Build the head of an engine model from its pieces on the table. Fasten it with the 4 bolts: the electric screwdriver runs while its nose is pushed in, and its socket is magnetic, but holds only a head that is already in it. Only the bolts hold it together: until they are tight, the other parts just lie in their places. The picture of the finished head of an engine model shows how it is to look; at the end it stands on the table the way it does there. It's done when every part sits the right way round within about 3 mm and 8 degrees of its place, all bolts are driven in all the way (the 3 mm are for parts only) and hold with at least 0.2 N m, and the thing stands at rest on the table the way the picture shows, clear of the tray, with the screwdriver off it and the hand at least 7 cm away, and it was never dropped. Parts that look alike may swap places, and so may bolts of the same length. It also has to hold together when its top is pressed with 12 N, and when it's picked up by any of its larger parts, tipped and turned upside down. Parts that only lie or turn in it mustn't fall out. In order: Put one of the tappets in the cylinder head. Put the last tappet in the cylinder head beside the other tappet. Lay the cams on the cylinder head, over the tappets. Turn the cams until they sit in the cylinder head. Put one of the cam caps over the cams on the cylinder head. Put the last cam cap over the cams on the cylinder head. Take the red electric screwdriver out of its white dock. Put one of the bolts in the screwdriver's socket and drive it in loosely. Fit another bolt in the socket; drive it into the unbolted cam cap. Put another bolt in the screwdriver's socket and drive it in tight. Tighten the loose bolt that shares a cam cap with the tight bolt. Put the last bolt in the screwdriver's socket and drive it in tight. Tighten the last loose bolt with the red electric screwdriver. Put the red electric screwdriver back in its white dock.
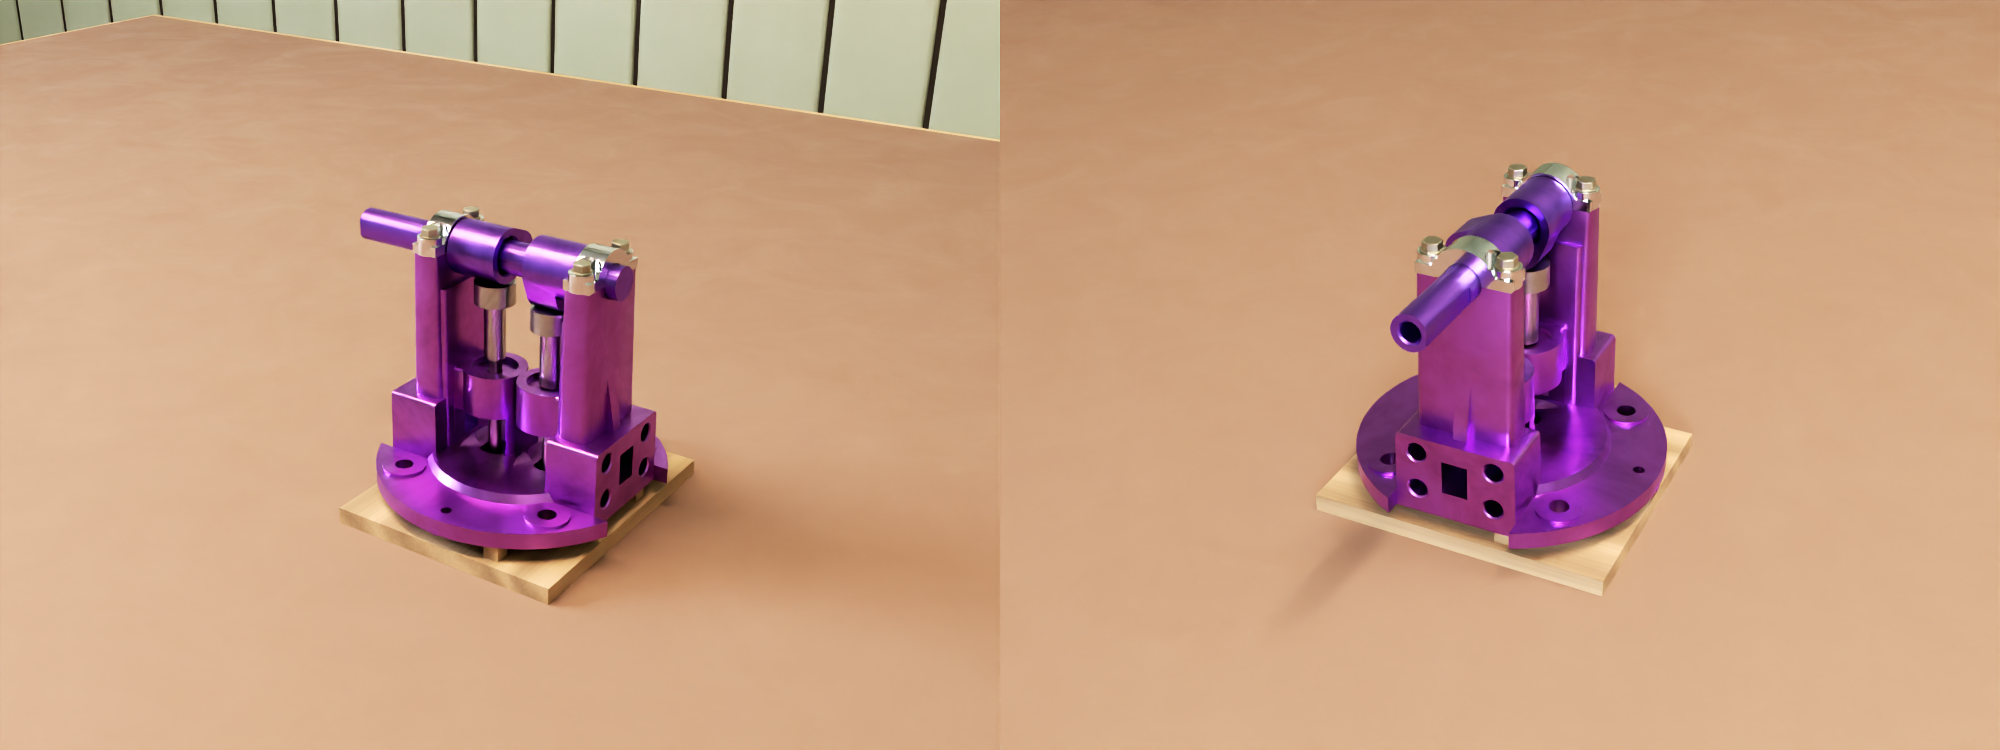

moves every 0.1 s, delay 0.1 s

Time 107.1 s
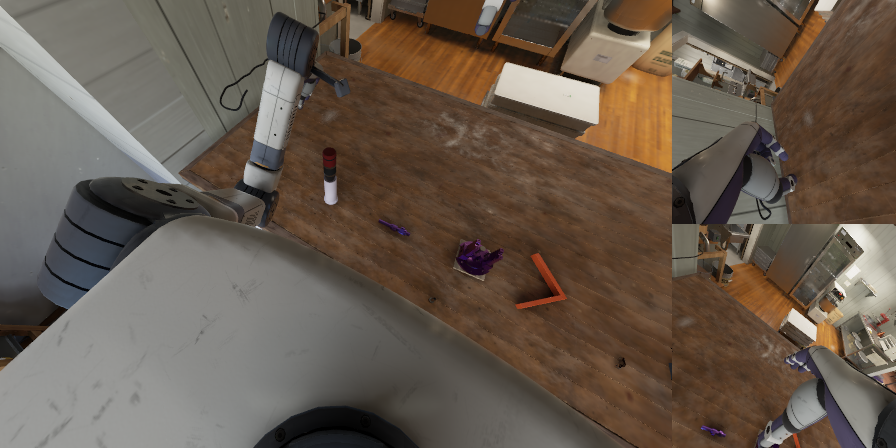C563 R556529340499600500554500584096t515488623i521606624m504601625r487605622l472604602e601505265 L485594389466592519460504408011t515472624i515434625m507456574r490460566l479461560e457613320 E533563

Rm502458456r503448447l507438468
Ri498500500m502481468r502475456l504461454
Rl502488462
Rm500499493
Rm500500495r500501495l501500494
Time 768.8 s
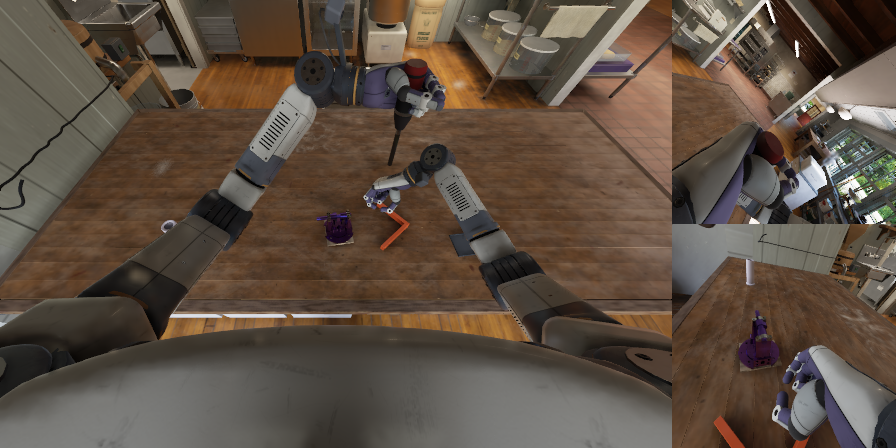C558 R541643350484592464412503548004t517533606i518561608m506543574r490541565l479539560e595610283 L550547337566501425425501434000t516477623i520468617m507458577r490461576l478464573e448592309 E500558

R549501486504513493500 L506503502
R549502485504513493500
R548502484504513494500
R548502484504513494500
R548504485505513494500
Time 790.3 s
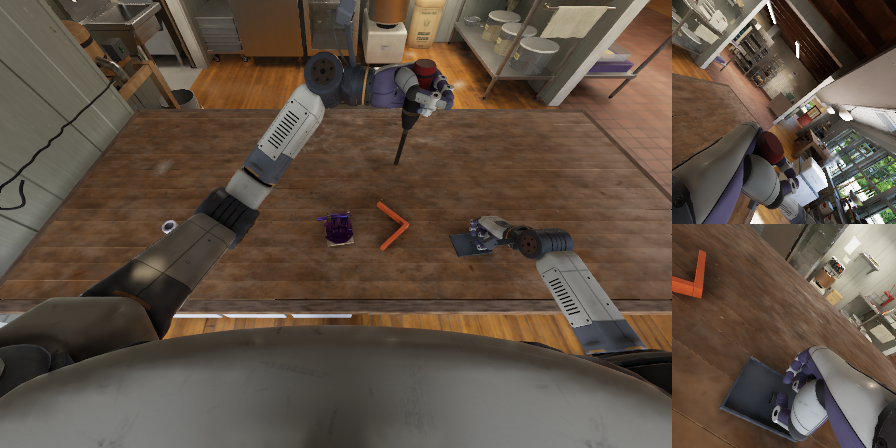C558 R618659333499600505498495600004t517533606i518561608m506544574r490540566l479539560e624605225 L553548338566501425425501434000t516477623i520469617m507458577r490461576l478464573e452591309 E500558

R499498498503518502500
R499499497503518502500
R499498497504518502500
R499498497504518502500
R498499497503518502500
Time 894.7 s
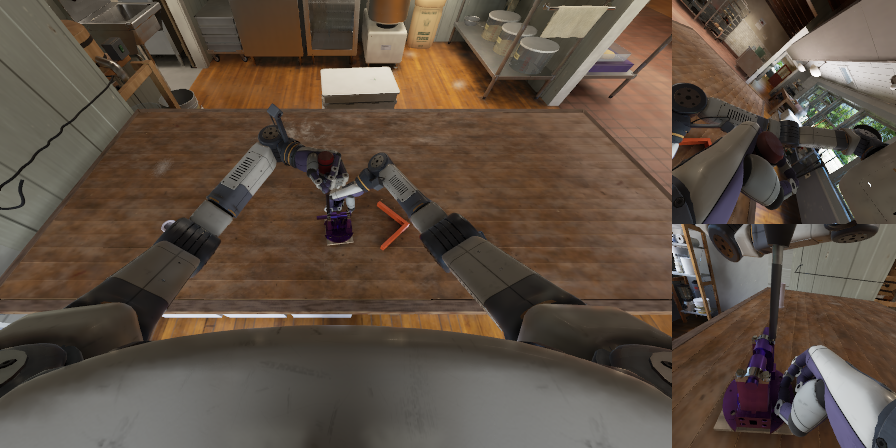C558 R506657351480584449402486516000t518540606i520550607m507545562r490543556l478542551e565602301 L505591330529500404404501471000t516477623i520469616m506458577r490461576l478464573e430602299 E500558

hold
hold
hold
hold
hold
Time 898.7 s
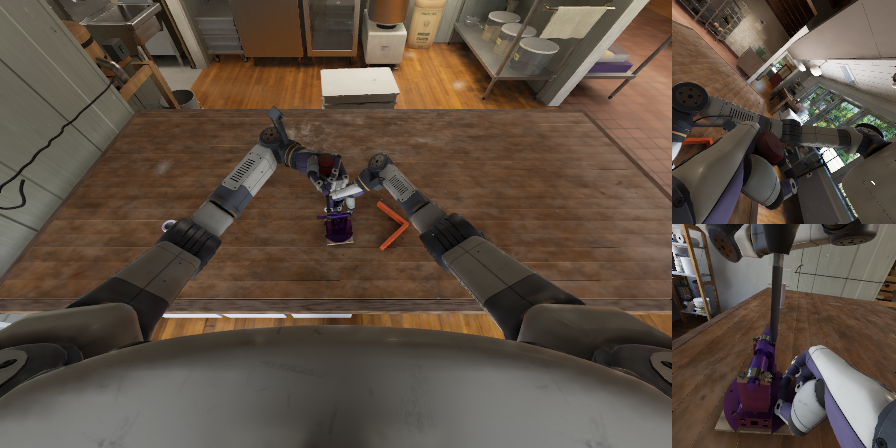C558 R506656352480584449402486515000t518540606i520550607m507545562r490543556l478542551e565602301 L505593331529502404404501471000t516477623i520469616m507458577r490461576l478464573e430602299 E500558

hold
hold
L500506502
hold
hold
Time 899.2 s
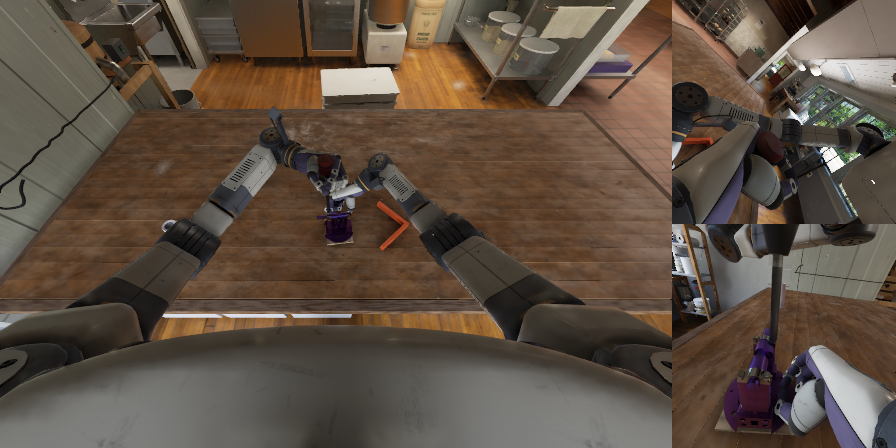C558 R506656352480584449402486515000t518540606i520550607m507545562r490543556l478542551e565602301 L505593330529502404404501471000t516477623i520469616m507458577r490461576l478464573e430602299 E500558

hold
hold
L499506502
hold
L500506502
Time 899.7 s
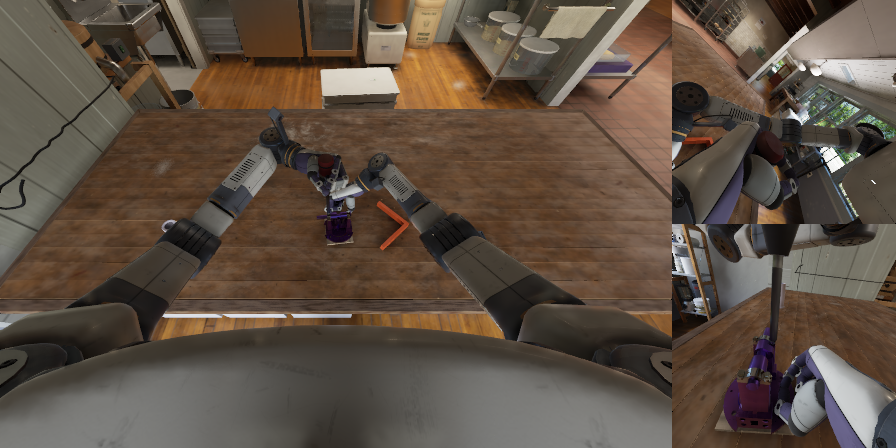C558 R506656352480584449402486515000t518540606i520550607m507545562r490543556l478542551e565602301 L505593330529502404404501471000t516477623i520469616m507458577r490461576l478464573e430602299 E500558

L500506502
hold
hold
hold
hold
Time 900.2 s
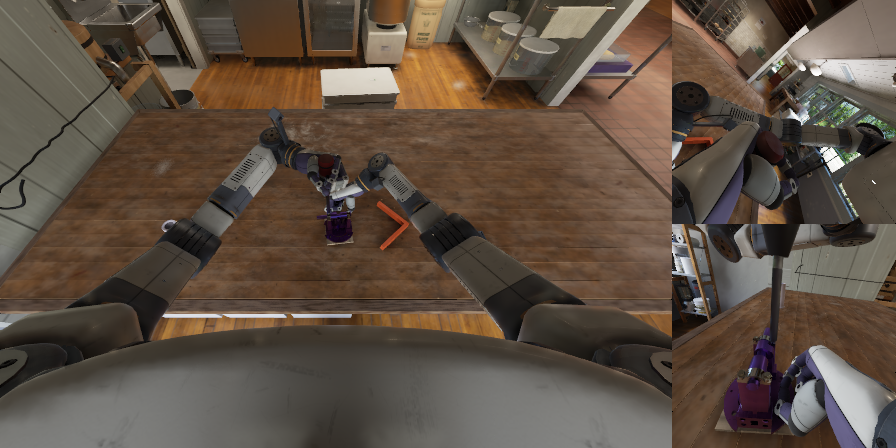C558 R506656352480584449402486516000t518540606i520550607m507545562r490543556l478542551e565602301 L505593330529502404404501471000t516477623i520469616m507458577r490461576l478464573e430602299 E500558

L500507502
hold
L499506502
L499506502
hold
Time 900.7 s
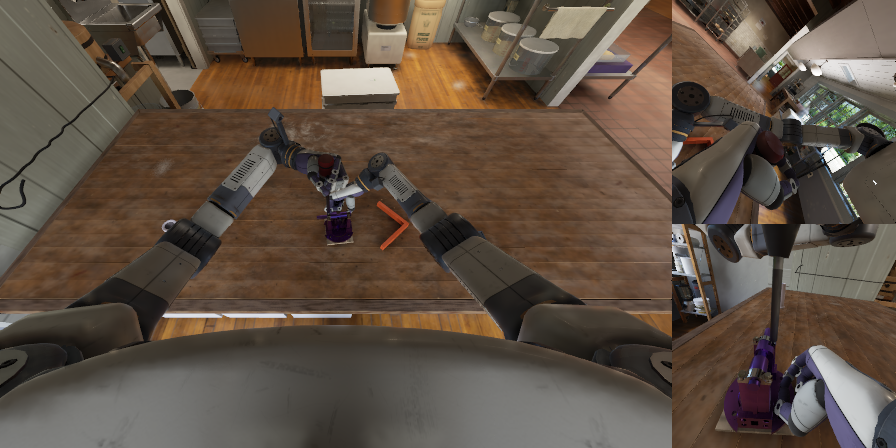C558 R506656352480584449402486515000t518540606i520550607m507545562r490543556l478542551e565602302 L505593331529502404404501471000t516477623i520469616m507458577r490461576l478464574e430602299 E500558

hold
hold
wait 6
Le545527484
hold
R501503501
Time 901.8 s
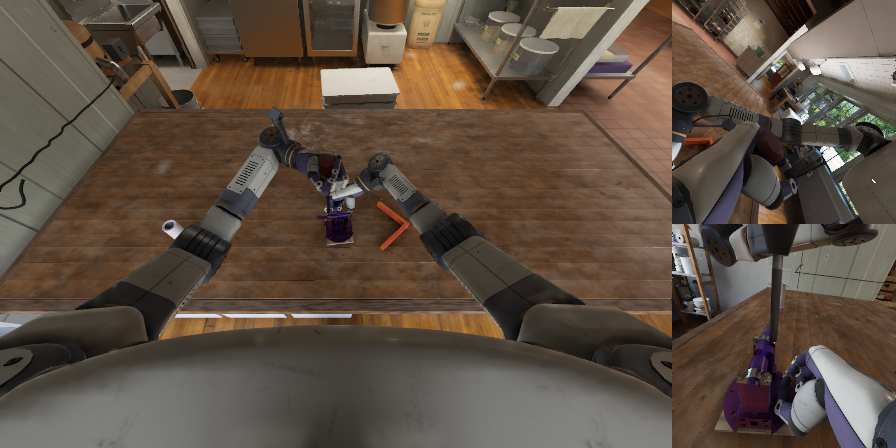C558 R506656352480584449402486516000t518540606i520550607m507545562r490543556l478542551e565602301 L506593330529502404404501471000t516477623i520469616m507458577r490461576l478464573e435605297 E500558

R500501501 L501500501501500500500e495498502
hold
hold
hold
hold
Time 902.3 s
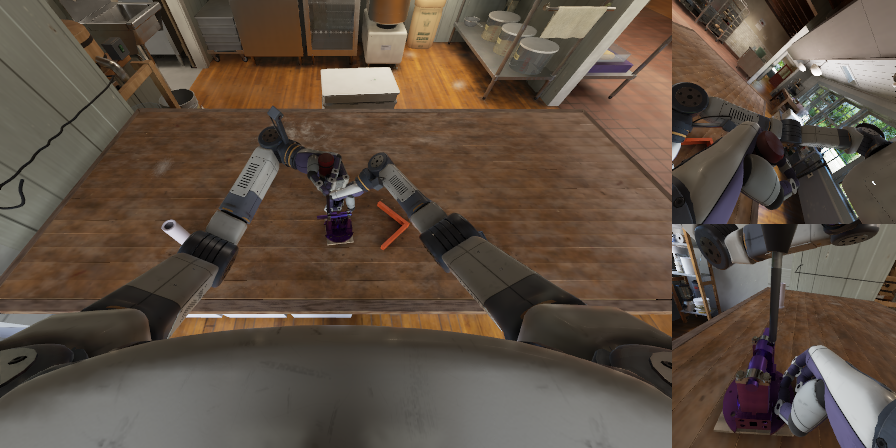C558 R506656351480584449402486515000t518540606i520550607m507545562r490543556l478542551e565602301 L506592330529502404404501471000t516477623i520469616m507458577r490461576l478464574e438608296 E500558

hold
hold
R500501501 L500501501
R500502501 L500498501e496496503
L500495502e493494504
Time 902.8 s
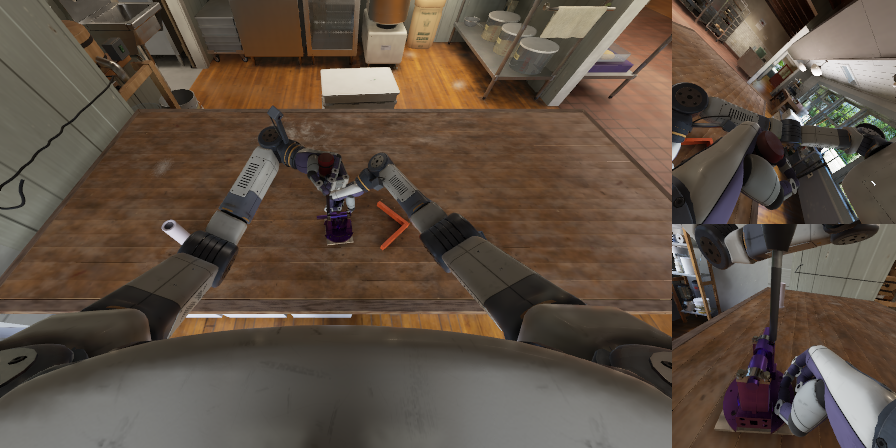C558 R506657352480584449402486516000t518540606i520550607m507545562r490543556l478542551e565602301 L505592330529502404404501471000t516477623i520469616m507458577r490461576l478464573e438608296 E500558

L500492502e493493505
L500488500
L500486498e493493505
R501497499 L500487499e491493505
R500495500 L499490500
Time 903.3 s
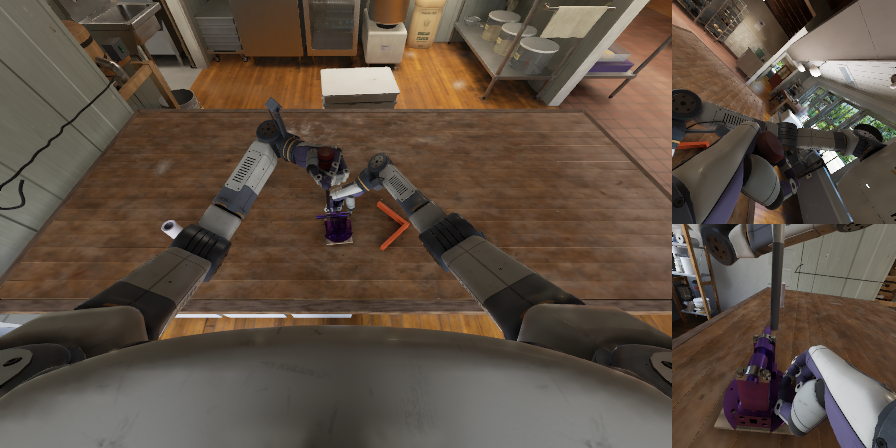C558 R506657351480584449402486516000t518540606i520550607m507545562r490543556l478542551e565602301 L505587330529502404404501471000t516477623i520469616m507458577r490461576l478464573e435605297 E500558

R500496500 Le496496502
L500497500
hold
hold
hold
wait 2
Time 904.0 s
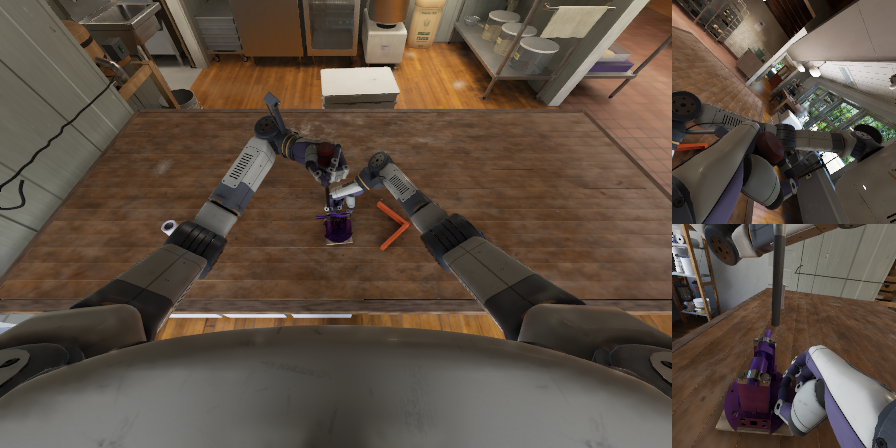C558 R506656351480584449402486516000t518540606i520550607m507545562r490543556l478542551e565602301 L505585330529502404404501471000t516477623i520469616m507458577r490461576l478464573e433603298 E500558

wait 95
Li502509494
hold
hold
hold
hold
hold
R501497502 L497496500500499500500
R502494504 L492492500500497500500
R503489507 L481487500501492500500
R505486510 L470483500501488500500
R508481510501502498500t501505496i501497496m500499503r500499502l500499501 L459483500501485500500
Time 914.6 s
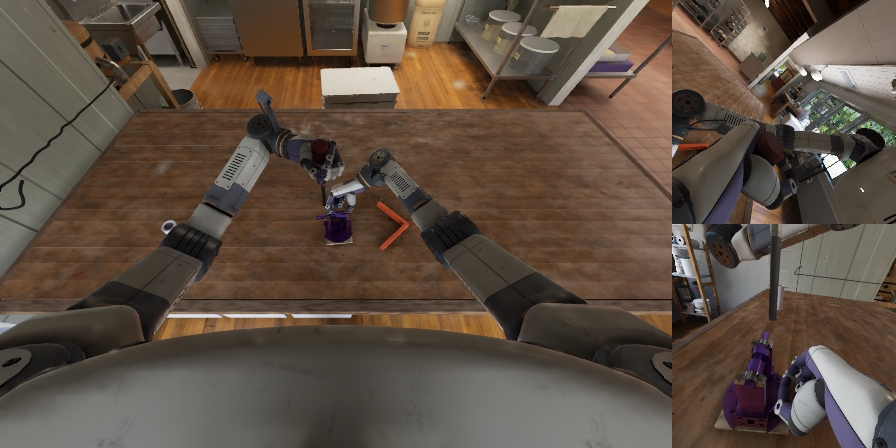C558 R507653353480583449402486516000t518540606i520550607m507545562r490543556l478542551e565600302 L501582330535502406406501465000t516477623i520469617m507458577r490461576l478464573e428604296 E500558

R513477508502505496500t500494500i499510500m500498507r500499503l501498505 L454484500500483500500
R521473505503508494500t499486501i497518501m499500508r500498508l501497506 L452487500500482500500
R527468502503510492500t499485502i497518502m499500509r500499505l501499507 L452490499500482501500e457499467
R532466499504512491500i498511501 L451492499500482500500
R534466498504513491500t500495500r500500502 L451493499501482500500
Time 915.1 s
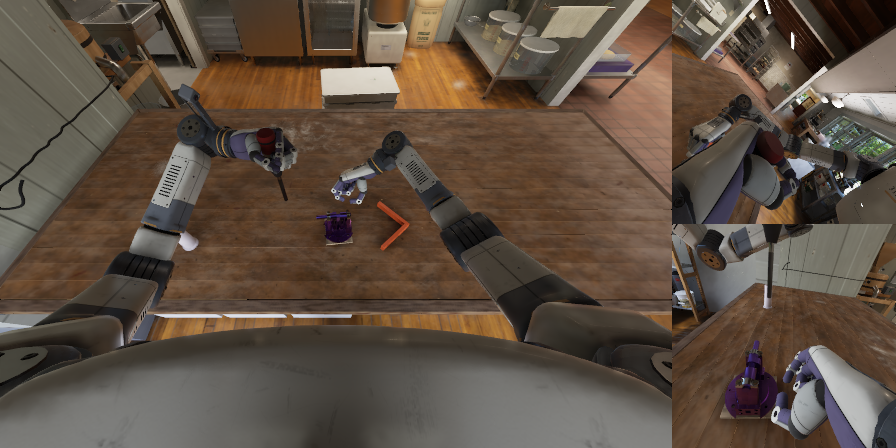C558 R516640357482587455404494526010t517529607i518565608m506544571r490541562l479539557e577601300 L479575331562502422422501438000t516477623i520469617m507458577r490461576l478464573e407606281 E500558

R536466496504514492500l500500501 L450495499501482500500
R538466496505514492500r500500502 L450496499500483500500
R539469495505514492500r500500502 L452498499500483500500
R540469494505514492500 L452499500500482500500
R540470494505514493500 L452501499500483500500e481492464
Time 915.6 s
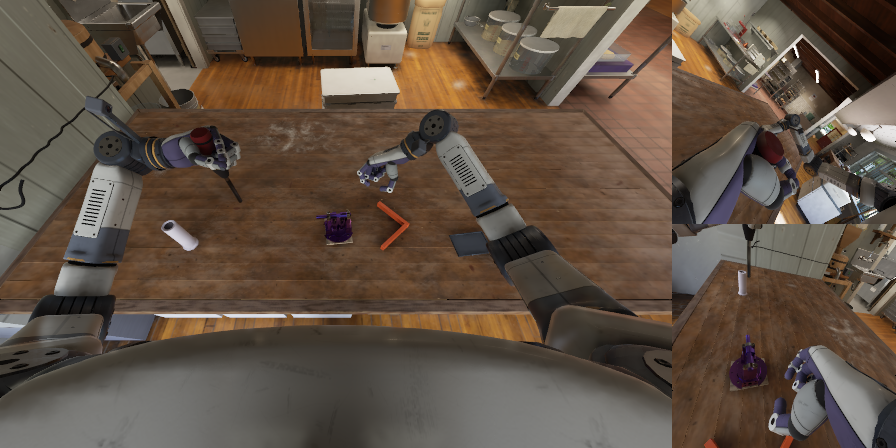C558 R536622356486594467414505550017t517524607i517569608m506544574r490541565l479539559e599600291 L453573332585502447447501415000t516477623i520469617m507458577r490461576l478464573e390603261 E500558

R540470494505514493500 L451503499500483500500
R540471493505514493500 L453505499500483500500
R541471493505515493500 L454506500500482500500
R541472493506515494500 L454508500500482501500
R539472492506514495500 L455510499500483501500
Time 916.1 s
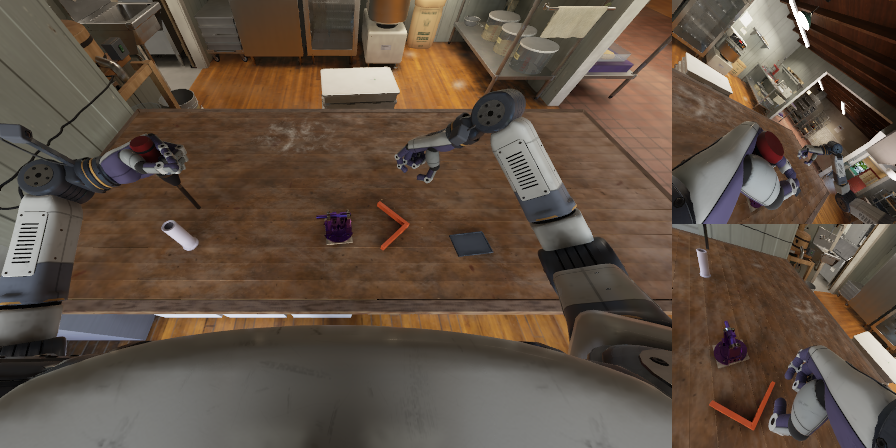C558 R558606353492598480432509573017t517524607i517569608m506544574r490541566l479539559e616593282 L427575333598501478478501402000t516477623i520469617m507458576r490461575l478464573e383601243 E500558

R541472492506515495500 L456514498500483500500
R541473493506515495500 L460517498500484500500e504505477
R540473493507515496500 L470519499500487500500
R537474493506514496500 L481518499500491501500
R528480495505511497500 L491513500
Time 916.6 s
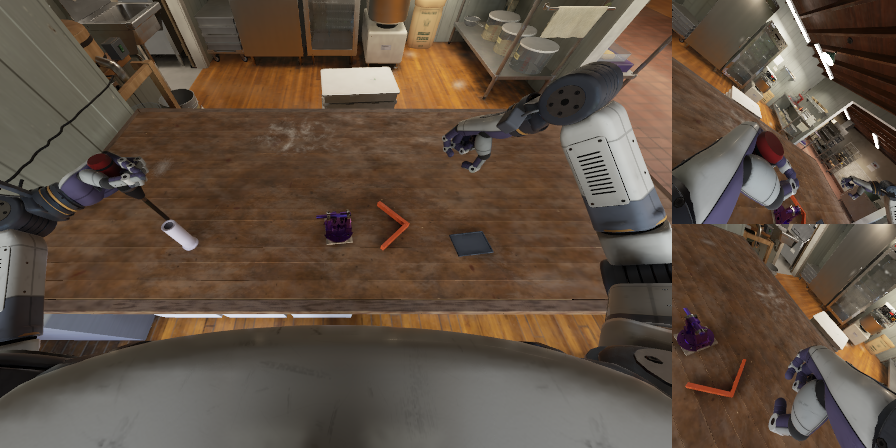C558 R578593350496600493453505588017t517524607i517569608m506544574r490541566l479539559e630584271 L407581334600501506506501400000t516477623i520469617m507458576r490461575l478464573e385603231 E500558

R518488497503507498500 L498508501
R508495499501503499500 L501503501500500500500
hold
R501500500
L500499499499500501500
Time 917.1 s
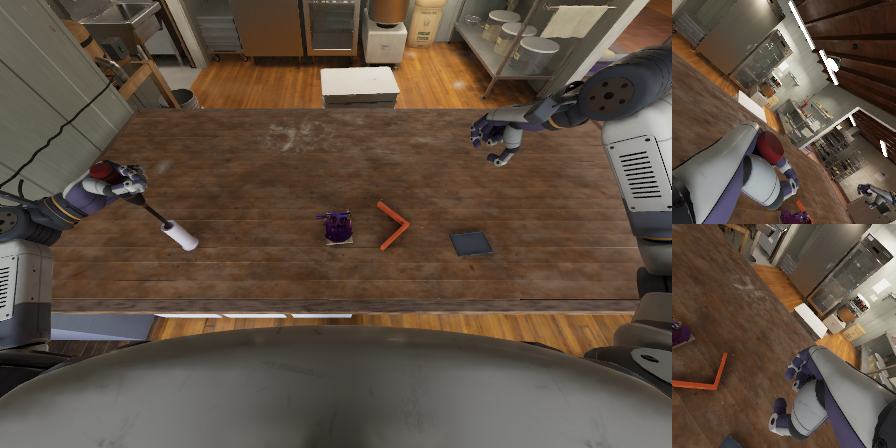C558 R588585348500600500466500594017t517524607i517569608m506544574r490541566l479539559e634580266 L403586334599500512512501401000t516477623i520469617m507458576r490461575l478464573e387605229 E500558

hold
hold
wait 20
L500500500
L500503500
L501508500500500502500
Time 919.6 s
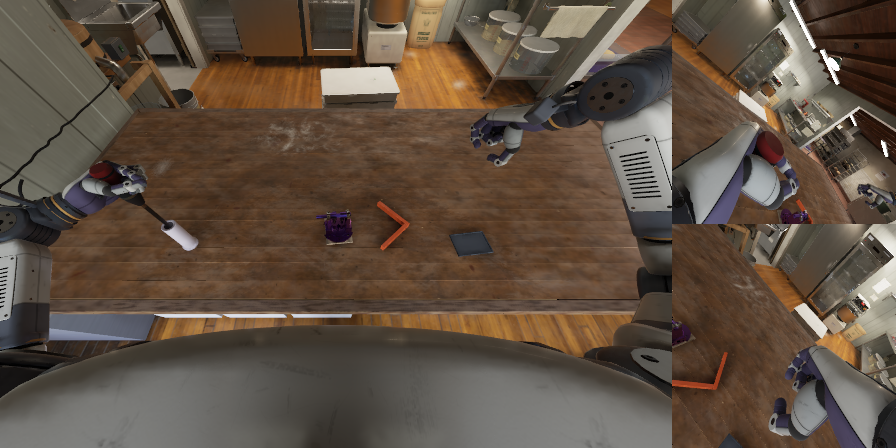C558 R589585348500600500466500594017t517524607i517569608m506544574r490541566l479539559e634580266 L403586334599501512512500401000t516477623i520469617m507458576r490461575l478464573e386605229 E500558

L501514500
L501520500
L500526500
L500530501
L501531500
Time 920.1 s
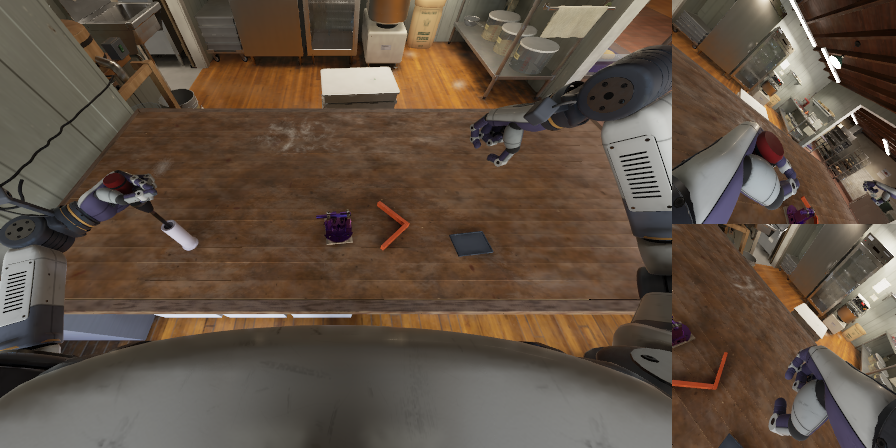C558 R589585348500600500466500594017t517524607i517569608m506544574r490541566l479539559e634580266 L403595334599502512512501401000t516477623i520469617m507458576r490461575l478464573e389608230 E500558

L501527500
L500519500
L500511500e501500500
hold
L500500499
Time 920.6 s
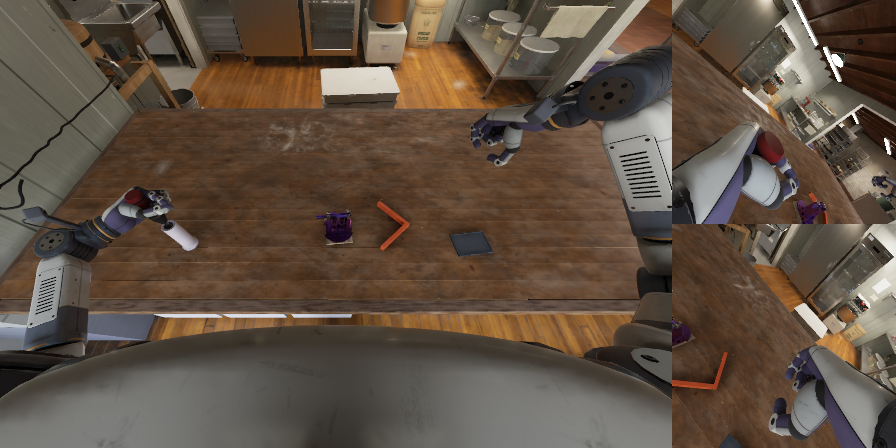C558 R589585348500600500466500594017t517524607i517569608m506544574r490541566l479539559e634580266 L404608334599502512512501401000t516477623i520469617m507458576r490461575l478464573e393611231 E500558

hold
hold
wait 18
L500500500
L500502500
L500504500
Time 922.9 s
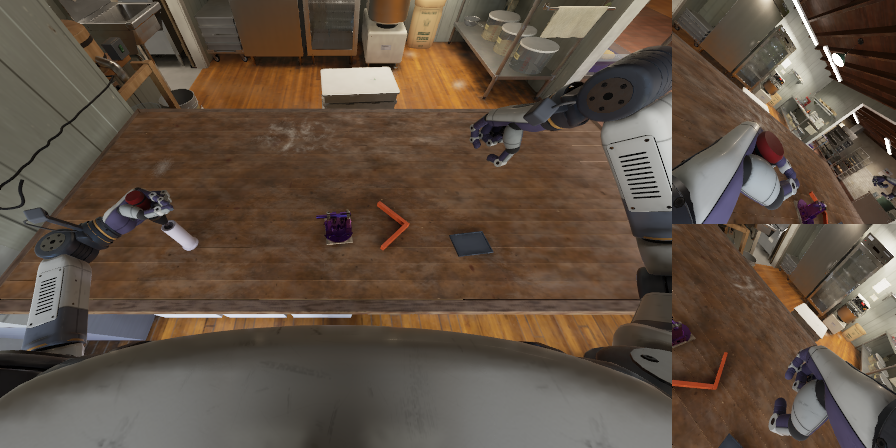C558 R589585348500600500466500594017t517524607i517569608m506544574r490541566l479539559e634580266 L403608334599502512512501401000t516477623i520469616m507458576r490461575l478464573e393611231 E500558

L500505499
L500505499
L500505500
L500505500
L500505500
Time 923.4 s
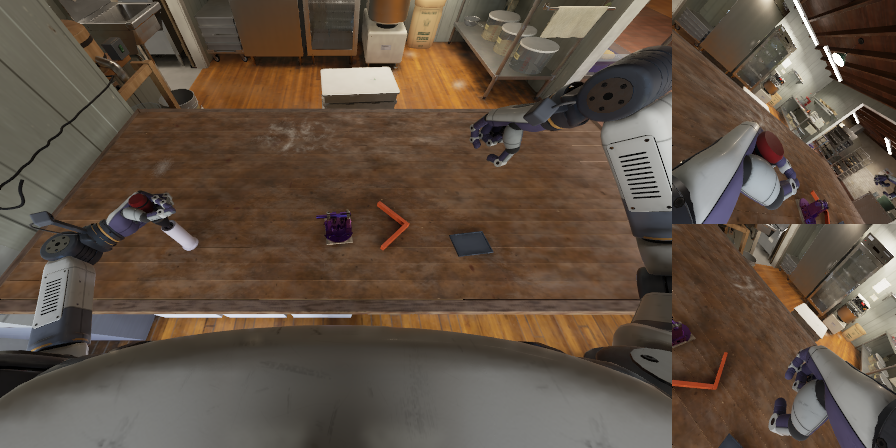C558 R589585348500600500466500594017t517524607i517569608m506544574r490541566l479539559e634580266 L403611334599502512512501401000t516477623i520469616m507458576r490461575l478464573e394612231 E500558

L501504500
L501504500
L500505499
L500505499
L500504500
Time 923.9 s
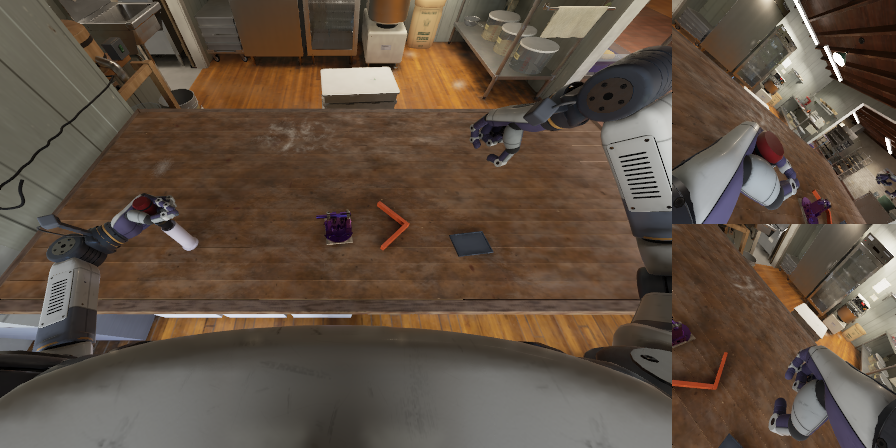C558 R589585348500600500466500594017t517524607i517569608m506544574r490541566l479539559e634580266 L403614334599502512512501401000t516477623i520469616m507458576r490461575l478464573e395613232 E500558

hold
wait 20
Lt502491499i502507495m500501496r500500493l501498488
Lt502492500i501504498m500500497l501497490
Lt501502502i497484507m499499509r500501497l501498489
Lt500517503i497456512m498484533r499498517l501499503
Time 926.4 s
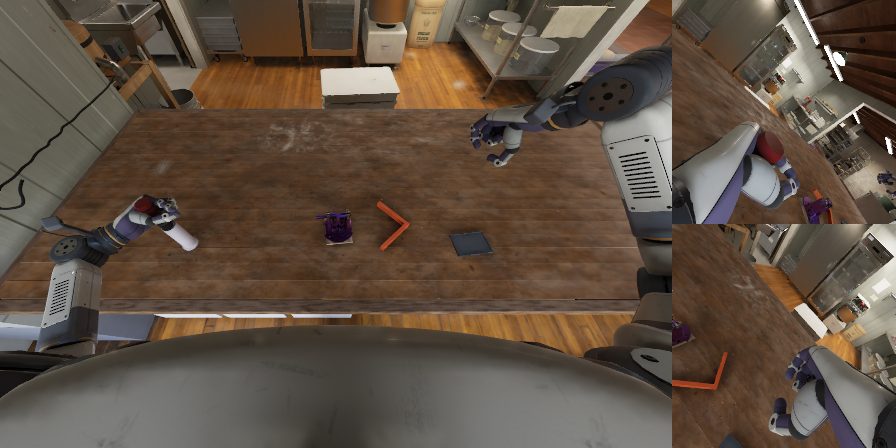C558 R589585348500600500466500594017t517524607i517569608m506544574r490541566l479539559e634580266 L403615334599502512512500401000t516477624i520467618m506458577r490461576l478464574e395613232 E500558

L500500500500500500500t499530500i498439508m497453547r497471542l499484527
Lt499526498i501448502m498440537r495438544l494453535
Li502467496m500458516r498437527l494435522
Lt500507499i504485497m501481502r500459505l493448503
Lt500506499i503490497m500490500r502485498l500479495
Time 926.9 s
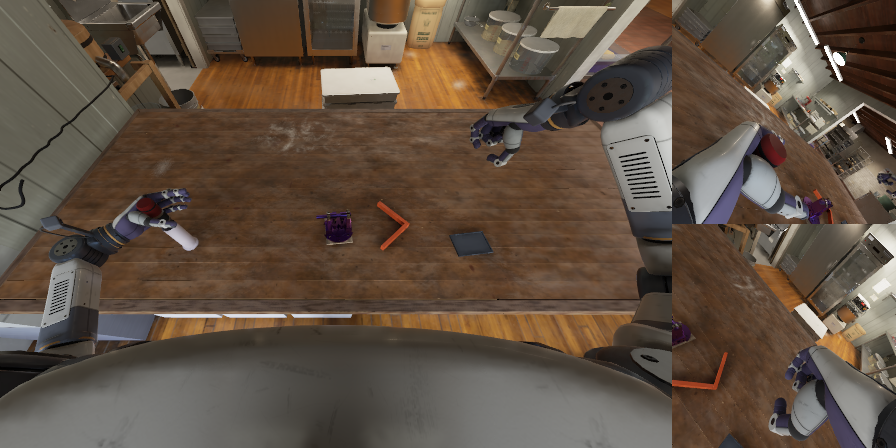C558 R589585348500600500466500594017t517524607i517569608m506544574r490541566l479539559e634580266 L403615334599502512512501401091t515508624i518402626m504402625r486402623l472411609e395613232 E500558

Lr501495499l501492496
Lt500501499
L498500499
L495500499
L489500499
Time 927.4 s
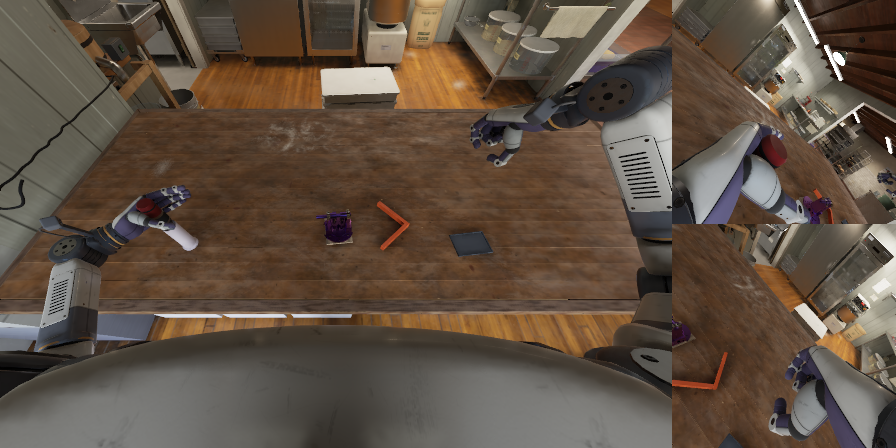C558 R589585348500600500466500594017t517524607i517569608m506544574r490541566l479539559e634580266 L403615334599502512512501401096t515512623i521394624m504394626r488393622l472396602e395613232 E500558

L481500498
L472500497
L465499496
L462499495
L462499495e484484516
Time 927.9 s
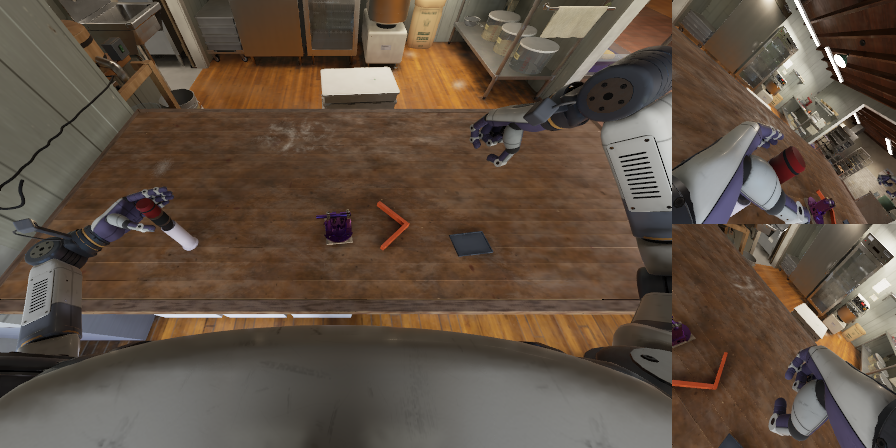C558 R589585348500600500466500594017t517524607i517569608m506544574r490541566l479539559e634580266 L391615333599502512512500401096t515512622i521394624m504394626r488393622l472395602e391610236 E500558

L470499497
L479500498
L489501499
hold
L500500500
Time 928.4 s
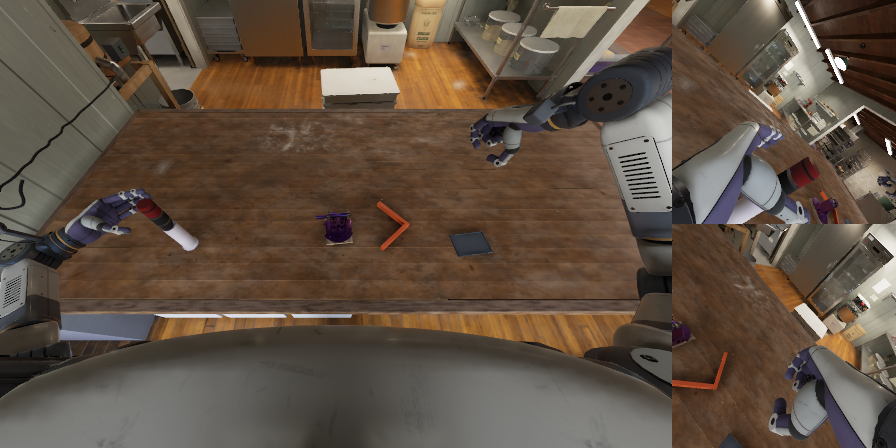C558 R589586348500600500466500594017t517524607i517569608m506544574r490541566l479539559e634580266 L377615331599502512512500401096t515512622i521394624m504394626r488393622l472395602e386604242 E500558

hold
hold
hold
hold
hold
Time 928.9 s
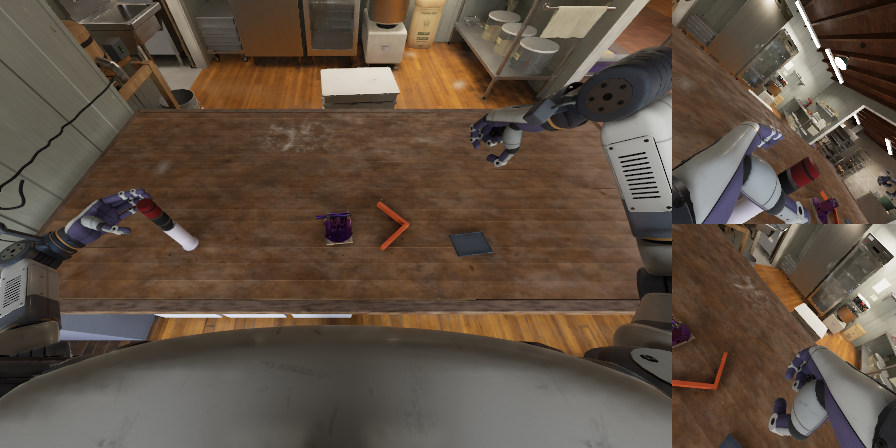C558 R589586348500600500466500594017t517524607i517569608m506544574r490541566l479539559e634580266 L377615331599502512512500401096t515512622i521394624m504394626r488393622l472395602e386604242 E500558

hold
hold
hold
hold
hold
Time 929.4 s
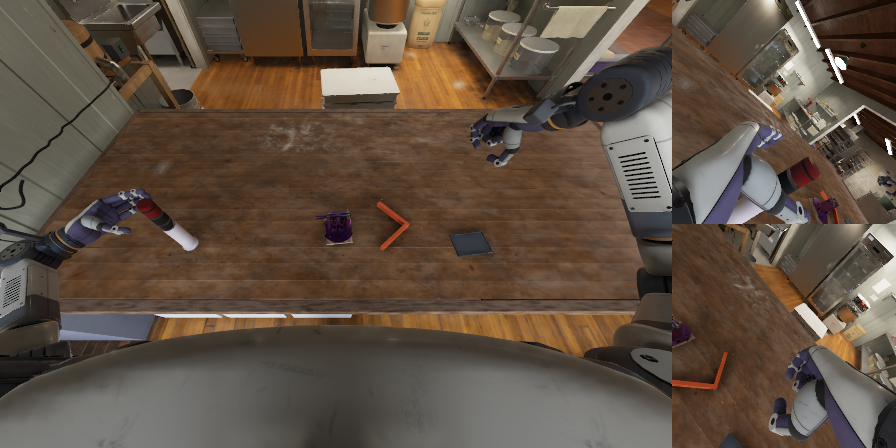C558 R589586348500600500466500594017t517524607i517569608m506544574r490541566l479539559e634580266 L377615331599502512512500401096t515512622i521394624m504394626r488393622l472395602e386604242 E500558

done
